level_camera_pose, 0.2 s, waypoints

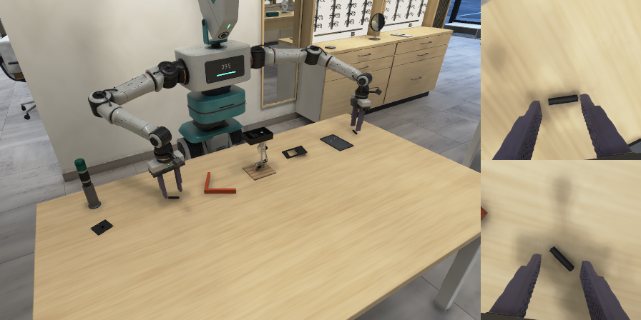R -295 747 977, 0 100 9, -81 5 -58, 53. L 610 745 1521, 0 100 0, 13 0 -99, 53. Base. Camera 784, -2 53 85, 100 3 0
R426687494500600509419505442053 L652686630500600500513500401053 B500500500

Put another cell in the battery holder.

R426687494501599515449513415053
